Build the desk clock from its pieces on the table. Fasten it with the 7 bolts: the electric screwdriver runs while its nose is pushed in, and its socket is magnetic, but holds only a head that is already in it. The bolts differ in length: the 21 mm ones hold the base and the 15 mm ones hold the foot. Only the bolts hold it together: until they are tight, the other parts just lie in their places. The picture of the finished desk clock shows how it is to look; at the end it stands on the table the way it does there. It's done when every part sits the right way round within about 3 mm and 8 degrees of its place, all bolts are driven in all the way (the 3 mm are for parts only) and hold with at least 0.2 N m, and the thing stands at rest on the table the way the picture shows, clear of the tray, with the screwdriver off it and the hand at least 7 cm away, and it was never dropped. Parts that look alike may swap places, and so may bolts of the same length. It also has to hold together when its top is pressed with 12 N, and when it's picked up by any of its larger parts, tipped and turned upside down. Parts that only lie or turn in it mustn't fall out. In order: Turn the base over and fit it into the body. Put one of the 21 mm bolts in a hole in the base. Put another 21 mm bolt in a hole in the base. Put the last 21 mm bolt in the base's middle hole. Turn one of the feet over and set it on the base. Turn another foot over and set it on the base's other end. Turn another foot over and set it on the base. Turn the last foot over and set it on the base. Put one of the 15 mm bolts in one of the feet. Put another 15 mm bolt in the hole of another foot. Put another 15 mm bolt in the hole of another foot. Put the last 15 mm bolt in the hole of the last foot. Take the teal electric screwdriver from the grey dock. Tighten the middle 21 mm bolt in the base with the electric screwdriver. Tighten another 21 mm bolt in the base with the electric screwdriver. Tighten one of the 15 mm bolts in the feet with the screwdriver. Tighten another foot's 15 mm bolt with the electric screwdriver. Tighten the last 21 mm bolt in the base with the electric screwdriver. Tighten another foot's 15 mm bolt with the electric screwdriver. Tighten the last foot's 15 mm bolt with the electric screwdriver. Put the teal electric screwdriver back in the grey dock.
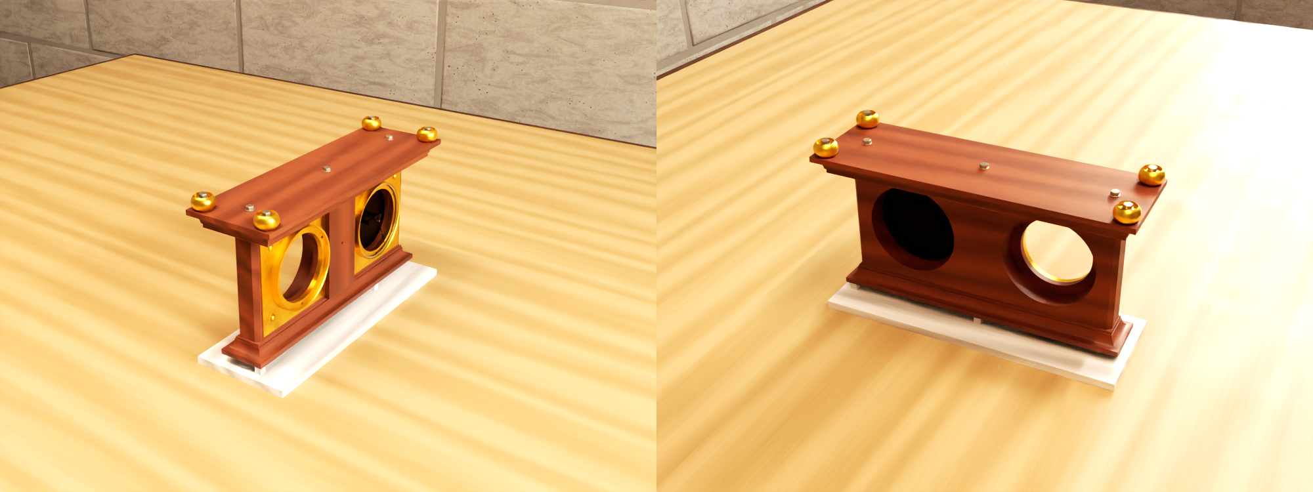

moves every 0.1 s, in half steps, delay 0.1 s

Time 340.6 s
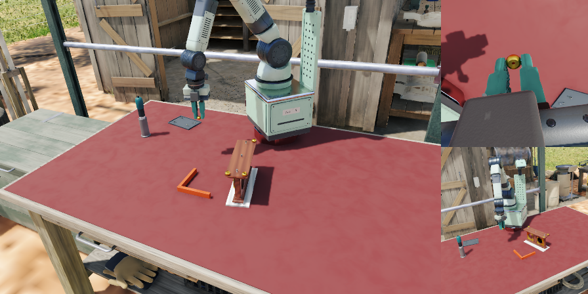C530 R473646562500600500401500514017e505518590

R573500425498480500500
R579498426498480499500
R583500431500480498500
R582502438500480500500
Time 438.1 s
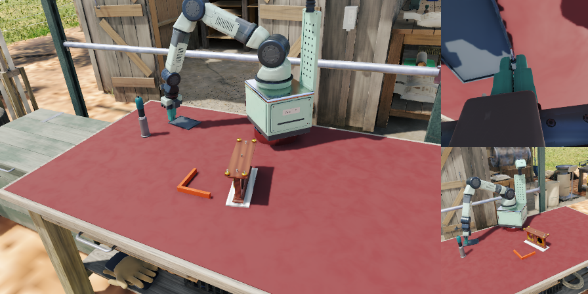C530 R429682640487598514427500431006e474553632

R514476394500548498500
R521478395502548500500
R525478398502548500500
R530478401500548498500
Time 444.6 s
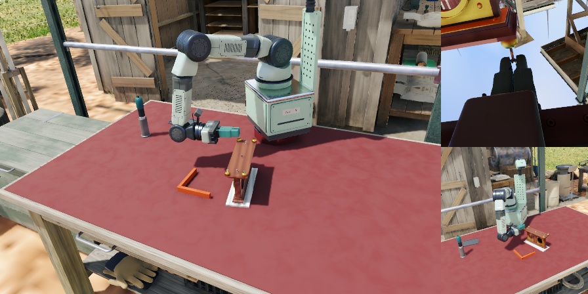C530 R509649534596495474526500596006e473574562

R500504500
hold
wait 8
R500502500
R500506500
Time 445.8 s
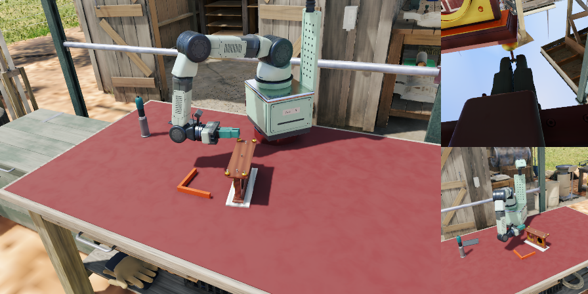C530 R509650534596495474526500596006e473575562

R500508500
hold
hold
hold
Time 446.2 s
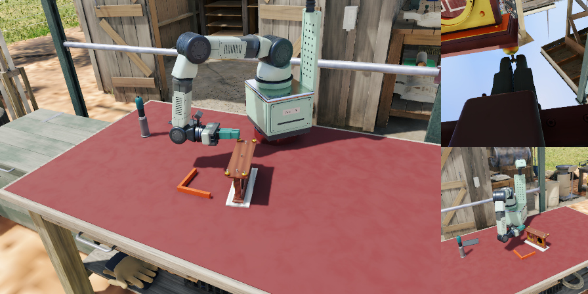C530 R509651534596495474526500596006e473576562

R500502500
R500504500
R500506500
hold
hold
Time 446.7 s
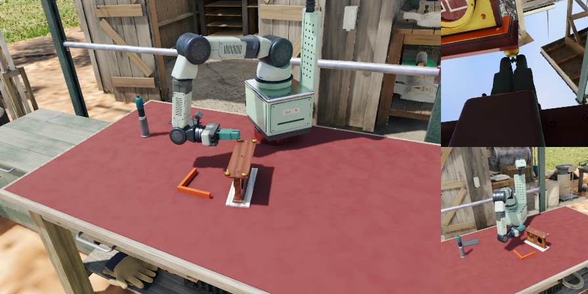C530 R509652534596495474526500596006e473576562

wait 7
R502500500498500499500
R502500501
R500500502498500500500
hold
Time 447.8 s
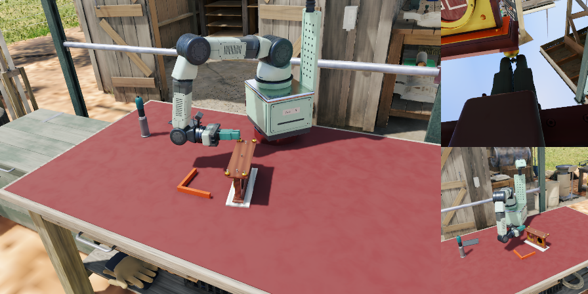C530 R510652534596494474526501596006e473577562

hold
hold
hold
hold
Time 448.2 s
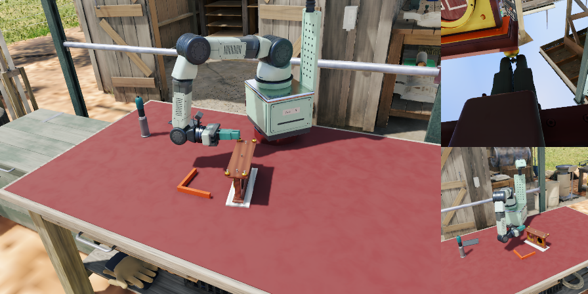C530 R510652534596495474526501596006e473577562

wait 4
R500500500500500500515
R500500500500500500506
hold
hold
hold
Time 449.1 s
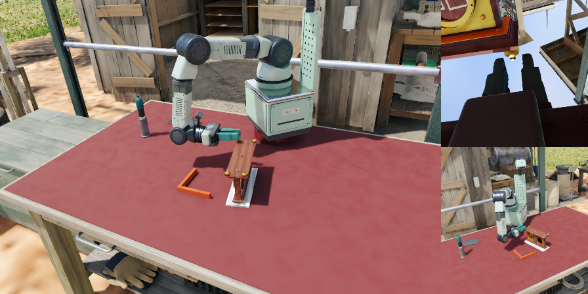C530 R510652534596494474526501596014e473577562

hold
hold
hold
hold
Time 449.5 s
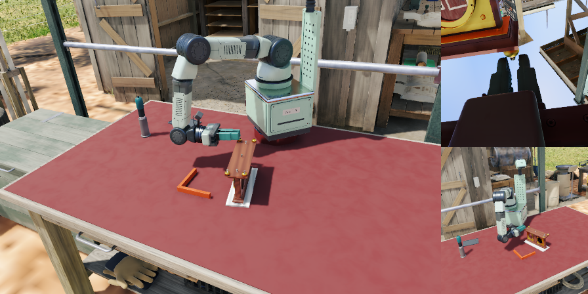C530 R510652534596494474526501596012e473577562

hold
hold
hold
hold
